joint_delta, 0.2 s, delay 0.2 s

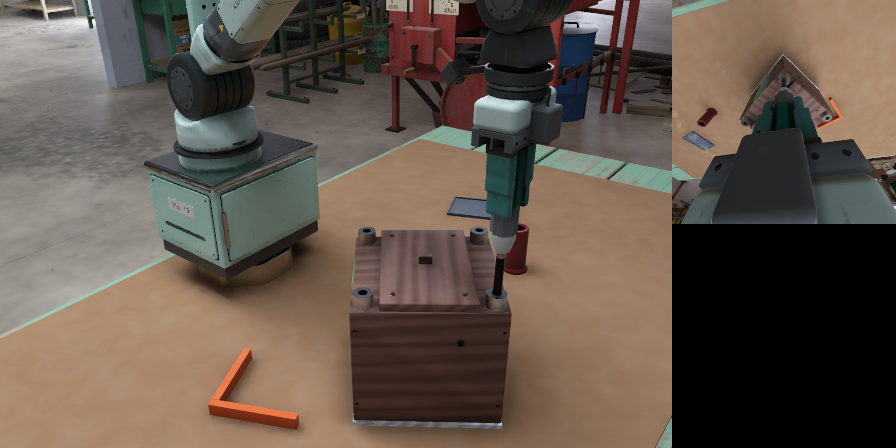R joints 5 44 0 63 0 73 -5, 600 -86 334, 0 0 -100, -1 -100 0, 29. Camera 890 -694 634, -61 66 -45, 75 66 -4

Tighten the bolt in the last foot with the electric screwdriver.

R500502500509500488500471
